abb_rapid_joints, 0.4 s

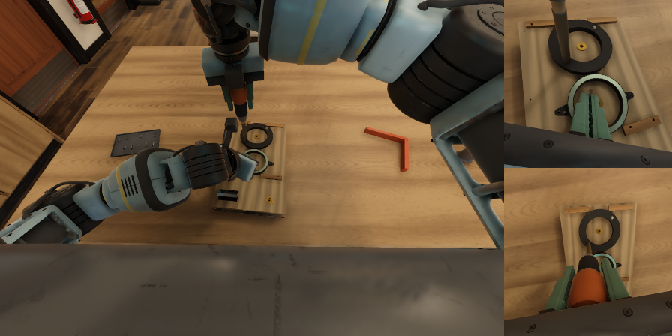R joints 127 2 -85 71 -91 99 65, 550 33 191, 8 -6 -99, 8 -99 7, 37. L joints 78 27 -68 124 24 -83 -130, 484 15 49, 58 -33 -75, -50 -87 1, 2. Torso joints 350. Base. Camera 199 0 475, 51 1 -86, 1 -100 0
T_ROB_R: MoveAbsJ [126.9,1.5,-84.9,71.5,-91.5,98.9,65.0], vmax, fine, tool0;
T_ROB_R: g_MoveTo 36.8;
T_ROB_L: MoveAbsJ [77.8,26.5,-67.8,123.7,24.4,-82.6,-130.0], vmax, fine, tool0;
T_ROB_L: g_MoveTo 1.8;
Set_torso [350.0];
Set_base [0.0,0.0,0.0];

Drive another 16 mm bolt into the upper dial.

T_ROB_R: MoveAbsJ [126.3,4.0,-84.1,75.1,-91.5,96.9,35.8], vmax, fine, tool0;
T_ROB_R: g_MoveTo 0.2;
T_ROB_L: MoveAbsJ [77.3,26.5,-68.4,122.1,24.8,-82.5,-130.3], vmax, fine, tool0;
T_ROB_L: g_MoveTo 0.0;
